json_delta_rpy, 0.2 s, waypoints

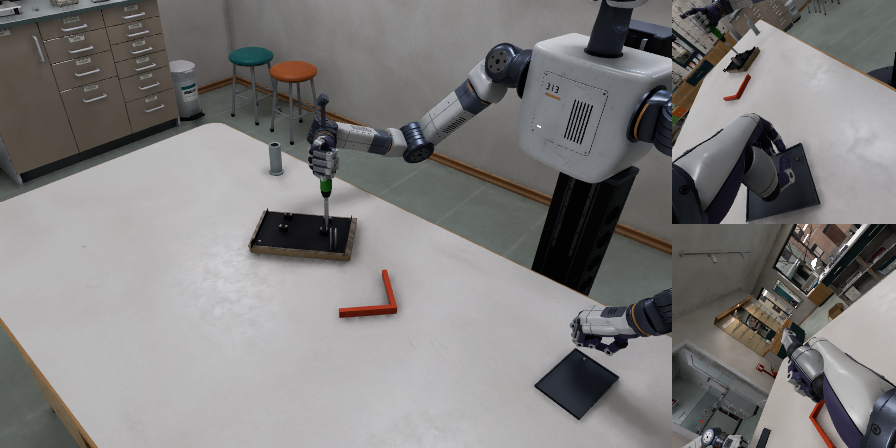R 584 -245 274, -13 99 6, 99 13 4, 0, tips 54 100 78, 22 35 62, 6 29 63, -11 30 68, -28 41 75. L 382 329 47, 0 0 -100, -21 98 0, 1, tips 18 -35 106, 18 -58 108, 7 -43 74, -10 -40 66, -21 -39 60. Base. Camera 1198 598 856, -46 -66 -59, -82 57 0

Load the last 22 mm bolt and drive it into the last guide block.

{"right": {"position": {"x": 1.4, "y": 2.1, "z": 1.9}, "rotation": {"roll": 0.1, "pitch": -0.1, "yaw": 0.0}, "thumb": {"thumb_x": 0.0, "thumb_y": 0.0, "thumb_z": 0.1}, "index": {"index_x": 0.3, "index_y": 0.8, "index_z": -0.8}, "middle": {"middle_x": 0.0, "middle_y": 3.2, "middle_z": -3.8}, "ring": {"ring_x": -0.3, "ring_y": 2.2, "ring_z": -3.9}, "little": {"little_x": -0.1, "little_y": 0.1, "little_z": -2.1}}, "left": {"position": {"x": -0.2, "y": 0.1, "z": 0.1}, "grip": 0.00, "thumb": {"thumb_x": -0.1, "thumb_y": 0.2, "thumb_z": -0.5}, "index": {"index_x": -0.4, "index_y": -0.1, "index_z": 0.0}, "middle": {"middle_x": 0.0, "middle_y": 0.0, "middle_z": 0.1}, "ring": {"ring_x": 0.0, "ring_y": 0.1, "ring_z": -0.2}, "little": {"little_x": 0.2, "little_y": 0.0, "little_z": 0.0}}, "base": {"forward": 0.0, "left": -0.2, "turn_left": 0.0}}
